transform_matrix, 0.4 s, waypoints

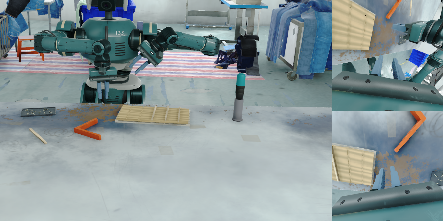R 492 19 110, 0 1 -100, 32 -95 -1, 16. L 395 147 209, 1 -71 -70, 0 -70 71, 26. Base. Camera 2243 229 705, -94 3 -35, 2 100 3
right matrix: 0.946 0.325 -0.004 0.492 0.325 -0.946 0.006 0.019 -0.002 -0.007 -1.000 0.110; gripper: 0.016
left matrix: 1.000 -0.001 0.006 0.395 0.004 -0.704 -0.710 0.147 0.005 0.710 -0.704 0.209; gripper: 0.026
base: 0.000 0.000 0.000

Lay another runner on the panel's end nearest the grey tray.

right matrix: 0.946 0.324 -0.004 0.492 0.324 -0.946 0.006 0.019 -0.002 -0.007 -1.000 0.110
left matrix: 1.000 -0.001 0.006 0.395 0.004 -0.703 -0.711 0.148 0.005 0.711 -0.703 0.209
base: 0.005 -0.020 0.017
